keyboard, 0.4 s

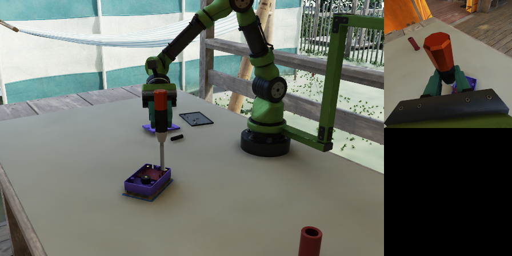R -79 355 988, 11 50 -86, -99 0 -13, 33. Camera 548, 0 35 94, 100 -1 0

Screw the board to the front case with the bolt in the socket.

> f10 x33
